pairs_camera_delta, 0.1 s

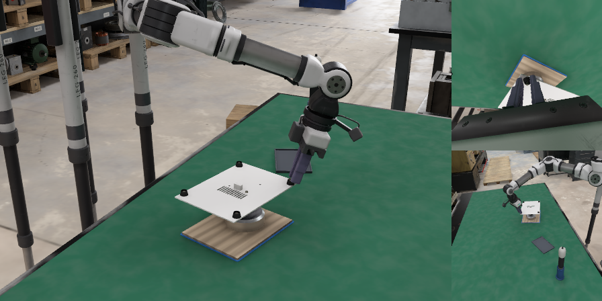R 152 54 1247, -30 88 37, 4 40 -92, 15. Base. Camera 670, -1 -92 -40

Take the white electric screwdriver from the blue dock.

position x=+0 y=+0 z=+0
